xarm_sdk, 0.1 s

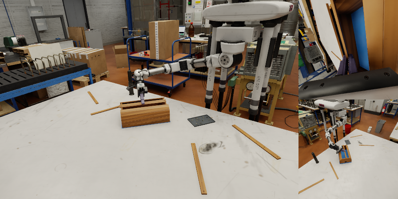R 598 -409 118, 52 59 -61, -40 -46 -79, 5. Base. Camera 1409 349 661, -69 -59 -42, -63 77 -5
arm.set_servo_cartesian([598.0, -408.6, 117.5, -127.6, -0.1, -41.4])
arm.set_gripper_position(41)
base.move(0.0, 0.0, 0.0)

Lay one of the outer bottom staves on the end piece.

arm.set_servo_cartesian([598.0, -408.4, 114.3, -128.1, 0.2, -41.4])
arm.set_gripper_position(33)
base.move(0.0, 0.3, 0.0)
